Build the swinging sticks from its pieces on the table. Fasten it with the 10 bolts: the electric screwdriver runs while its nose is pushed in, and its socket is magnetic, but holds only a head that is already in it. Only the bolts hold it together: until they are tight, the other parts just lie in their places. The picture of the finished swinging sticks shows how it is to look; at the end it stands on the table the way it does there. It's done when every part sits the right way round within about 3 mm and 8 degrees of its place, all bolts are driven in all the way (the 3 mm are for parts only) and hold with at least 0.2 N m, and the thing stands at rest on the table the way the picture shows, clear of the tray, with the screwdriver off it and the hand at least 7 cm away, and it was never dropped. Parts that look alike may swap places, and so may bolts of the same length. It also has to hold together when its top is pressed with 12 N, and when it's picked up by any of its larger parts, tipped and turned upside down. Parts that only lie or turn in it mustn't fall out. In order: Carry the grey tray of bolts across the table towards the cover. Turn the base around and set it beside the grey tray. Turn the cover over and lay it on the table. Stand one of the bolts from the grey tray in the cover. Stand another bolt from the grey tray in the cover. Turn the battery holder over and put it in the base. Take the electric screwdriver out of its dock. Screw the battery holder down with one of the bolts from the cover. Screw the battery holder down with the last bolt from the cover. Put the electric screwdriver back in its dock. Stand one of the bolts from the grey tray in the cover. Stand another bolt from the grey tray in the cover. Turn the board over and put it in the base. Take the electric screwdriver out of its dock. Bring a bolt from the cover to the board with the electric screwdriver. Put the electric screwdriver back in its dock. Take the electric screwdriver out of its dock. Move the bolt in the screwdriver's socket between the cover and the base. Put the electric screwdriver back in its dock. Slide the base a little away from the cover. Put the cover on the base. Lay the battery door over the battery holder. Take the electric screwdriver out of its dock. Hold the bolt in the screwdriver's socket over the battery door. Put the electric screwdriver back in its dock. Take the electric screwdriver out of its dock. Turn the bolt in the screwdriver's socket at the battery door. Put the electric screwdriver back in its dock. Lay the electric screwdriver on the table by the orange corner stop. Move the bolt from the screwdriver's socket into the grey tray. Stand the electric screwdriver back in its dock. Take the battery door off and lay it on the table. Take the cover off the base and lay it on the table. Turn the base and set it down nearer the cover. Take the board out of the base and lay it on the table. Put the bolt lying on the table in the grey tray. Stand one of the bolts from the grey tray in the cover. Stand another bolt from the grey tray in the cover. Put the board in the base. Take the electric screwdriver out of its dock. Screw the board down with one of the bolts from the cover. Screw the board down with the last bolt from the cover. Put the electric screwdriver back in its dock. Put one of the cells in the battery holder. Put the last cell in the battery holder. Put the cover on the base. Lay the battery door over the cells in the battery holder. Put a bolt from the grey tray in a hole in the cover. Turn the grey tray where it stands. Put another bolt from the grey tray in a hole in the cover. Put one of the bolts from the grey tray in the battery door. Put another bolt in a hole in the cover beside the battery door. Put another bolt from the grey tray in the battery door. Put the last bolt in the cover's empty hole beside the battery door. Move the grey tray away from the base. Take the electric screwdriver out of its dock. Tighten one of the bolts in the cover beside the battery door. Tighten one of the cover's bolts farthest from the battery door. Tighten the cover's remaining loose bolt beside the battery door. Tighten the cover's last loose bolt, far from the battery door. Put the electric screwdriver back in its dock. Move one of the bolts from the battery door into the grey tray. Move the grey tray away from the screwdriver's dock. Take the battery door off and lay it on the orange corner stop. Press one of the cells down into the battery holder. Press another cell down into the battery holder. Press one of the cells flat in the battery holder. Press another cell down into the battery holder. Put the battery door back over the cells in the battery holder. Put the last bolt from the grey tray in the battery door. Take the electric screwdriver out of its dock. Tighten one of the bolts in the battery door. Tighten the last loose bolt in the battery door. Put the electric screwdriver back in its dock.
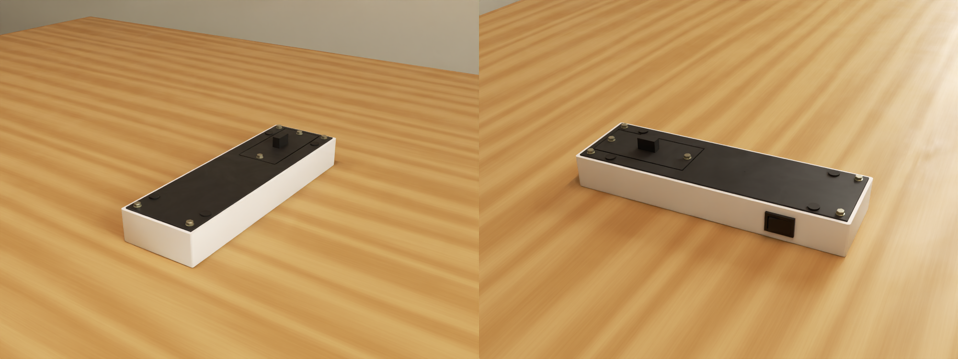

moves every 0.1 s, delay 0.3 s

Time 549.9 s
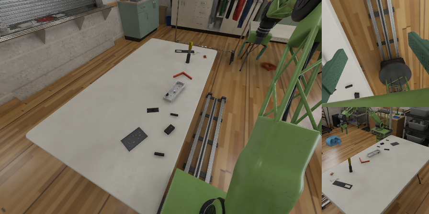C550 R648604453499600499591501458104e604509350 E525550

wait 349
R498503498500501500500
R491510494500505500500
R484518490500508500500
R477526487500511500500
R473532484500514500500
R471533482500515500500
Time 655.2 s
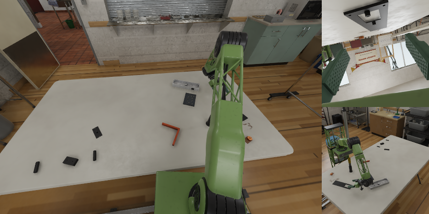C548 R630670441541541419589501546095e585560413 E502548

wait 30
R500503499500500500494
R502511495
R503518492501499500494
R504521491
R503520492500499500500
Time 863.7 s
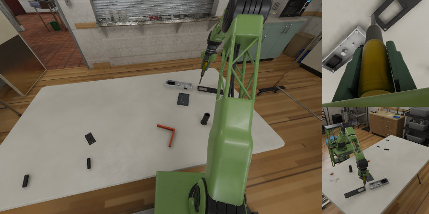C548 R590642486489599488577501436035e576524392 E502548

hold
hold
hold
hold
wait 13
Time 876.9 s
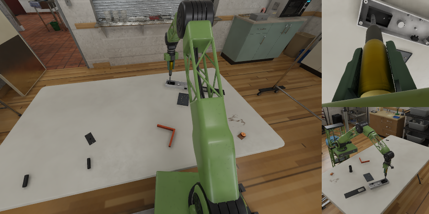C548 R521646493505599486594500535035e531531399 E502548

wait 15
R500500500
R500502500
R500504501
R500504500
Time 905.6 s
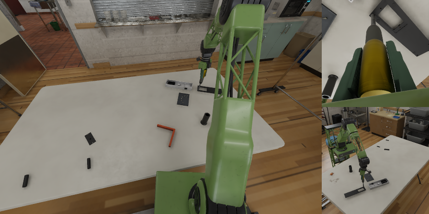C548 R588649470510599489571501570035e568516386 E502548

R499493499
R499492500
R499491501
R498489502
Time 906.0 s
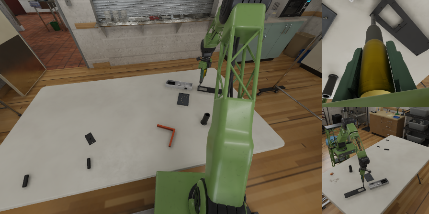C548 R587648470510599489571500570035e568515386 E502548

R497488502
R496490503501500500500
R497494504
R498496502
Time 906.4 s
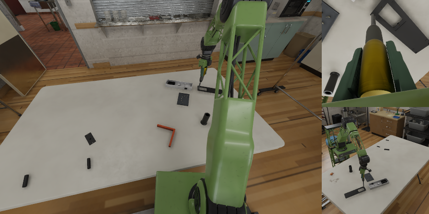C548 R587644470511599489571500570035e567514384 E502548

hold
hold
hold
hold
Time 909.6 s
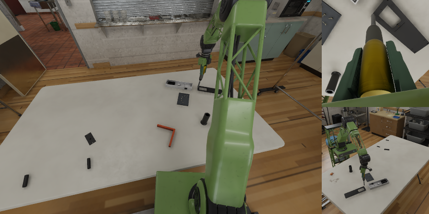C548 R586642471511599490571500570035e566513384 E502548

hold
hold
hold
hold
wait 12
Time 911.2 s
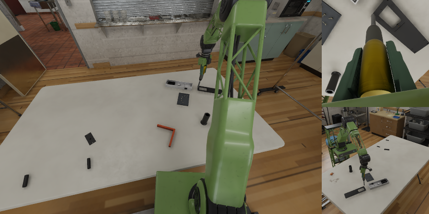C548 R586642471511599490571500570035e566513384 E502548

hold
hold
hold
hold
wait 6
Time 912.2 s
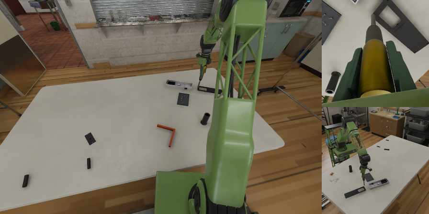C548 R586642471511599490571500570035e566513384 E502548

hold
hold
hold
hold
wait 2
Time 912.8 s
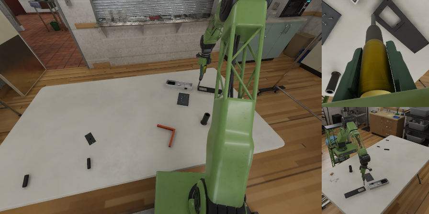C548 R586642471511599490571500570035e566513384 E502548

hold
hold
hold
hold
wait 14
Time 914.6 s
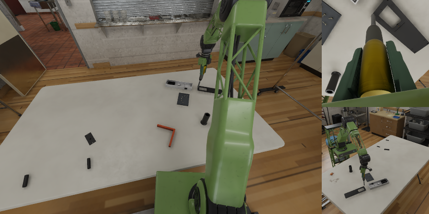C548 R586642471511599490571500570035e566513384 E502548

hold
hold
hold
hold
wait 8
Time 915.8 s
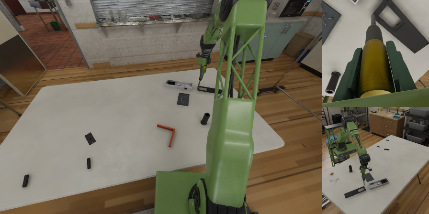C548 R586642471511599490571500570035e566513384 E502548

hold
hold
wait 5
R496496501500501500500
R487490505500503500500
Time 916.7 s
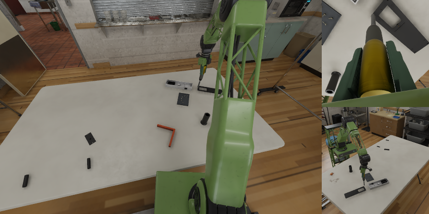C548 R586642471511599490571500570035e566513384 E502548

R477484509500505500500
R468480513500507500500
R462481515500508500500
R457487517500509500500
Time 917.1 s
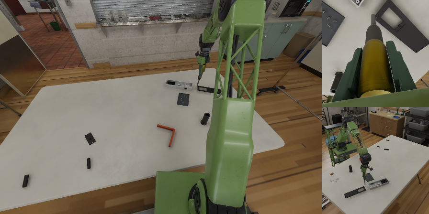C548 R582639473510599489574500568035e565512383 E502548

R454492518500510500500
R452495518500510500500
R452498517500510500500
R453501516500510500500
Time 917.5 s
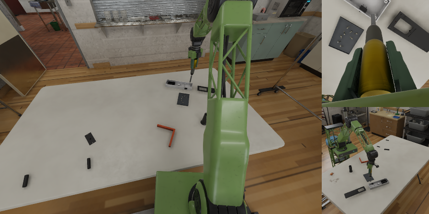C548 R564632480509599488582500557035e556513385 E502548

R456506515501509500500
R460512515501508501500
R468514514500507501500
R479513510500505500500
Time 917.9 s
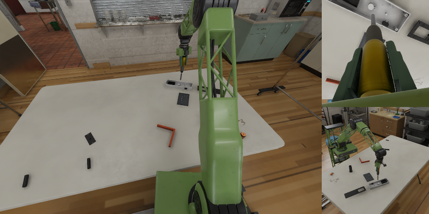C548 R543632487507599486590500544035e545519390 E502548

R488508505500503500500
R494503501
R497501501
R499499500
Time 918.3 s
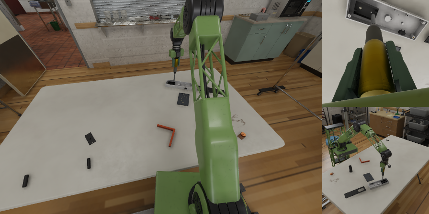C548 R530638492505599486594500535035e537526396 E502548

hold
hold
hold
hold
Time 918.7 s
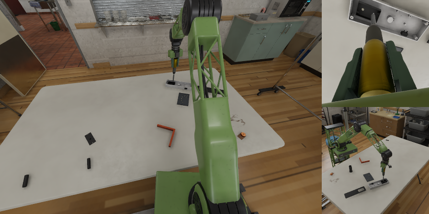C548 R529639492505599486594500535035e536527397 E502548

hold
hold
hold
hold
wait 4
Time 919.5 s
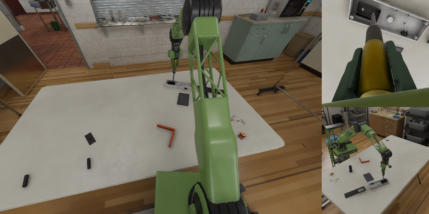C548 R529639492505599486594500535035e536527397 E502548

hold
hold
hold
hold
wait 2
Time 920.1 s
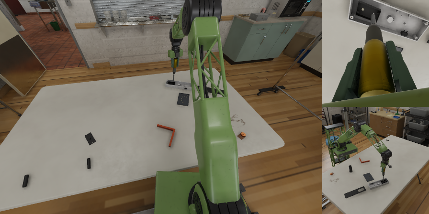C548 R529639492505599486594500535035e536527397 E502548

hold
hold
hold
hold
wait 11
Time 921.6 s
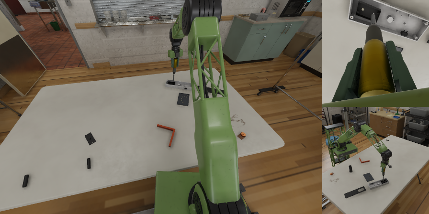C548 R529639492505599486594500535035e536527397 E502548

hold
hold
hold
hold
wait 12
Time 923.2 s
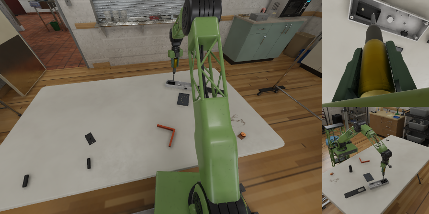C548 R529639492505599486594500535035e536527397 E502548

hold
hold
hold
hold
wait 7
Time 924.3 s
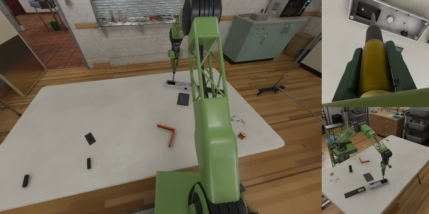C548 R529639492505599486594500535035e536527397 E502548

hold
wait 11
R501502499
R502511498
R502516497
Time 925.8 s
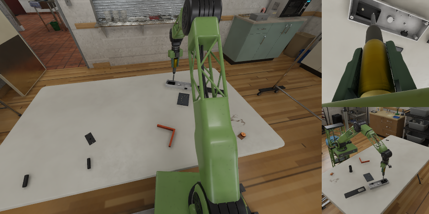C548 R529639492505599486594500535035e536527397 E502548

R501513498
R501506498
R500503499
hold
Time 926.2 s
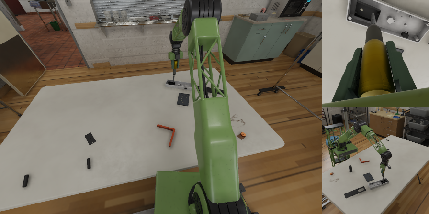C548 R530643492505599485594500535035e537528397 E502548

R500499500
hold
hold
hold
